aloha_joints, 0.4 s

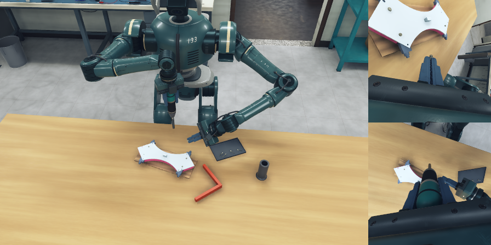R joints 97 18 -81 113 -79 98 -112, 334 -11 264, -1 0 -100, -48 88 1, 36. L joints 56 56 -83 110 -69 39 -13, 385 75 80, -1 -80 -59, -66 -44 61, 2. Torso joints 370. Base. Camera 1281 192 1123, -69 -11 -72, -12 99 -4
[0.983, 0.969, -1.453, 1.918, -1.197, 0.675, -0.231, 0.01, 1.699, 0.320, -1.406, 1.976, -1.374, 1.707, -1.959, 0.33, 0.370, 0.000, 0.000, 0.000]

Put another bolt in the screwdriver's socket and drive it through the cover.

[0.560, 0.859, -1.148, 1.843, -0.901, 0.652, -1.256, 0.00, 1.700, 0.320, -1.404, 1.976, -1.372, 1.708, -1.959, 0.24, 0.370, 0.000, 0.000, 0.000]
